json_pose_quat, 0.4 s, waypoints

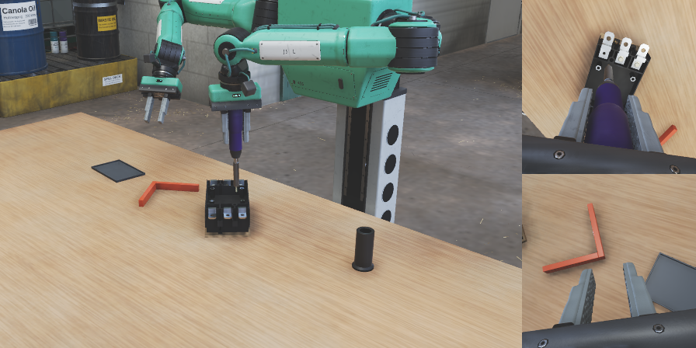R 480 -321 937, 57 34 -75, 51 -86 0, 30. L 579 103 1005, -6 -4 -100, 81 -59 -3, 35. Camera 1588 1117 1479, -68 -63 -37, -68 73 1
{"right": {"position": [0.480, -0.321, 0.937], "rotation": [0.094, -0.903, -0.245, -0.340], "gripper": 0.030}, "left": {"position": [0.579, 0.103, 1.005], "rotation": [0.003, 0.890, 0.455, -0.033], "gripper": 0.035}}

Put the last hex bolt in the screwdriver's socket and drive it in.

{"right": {"position": [0.480, -0.323, 0.938], "rotation": [0.093, -0.904, -0.244, -0.339]}, "left": {"position": [0.566, 0.112, 0.976], "rotation": [0.001, 0.867, 0.499, 0.002], "gripper": 0.000}}
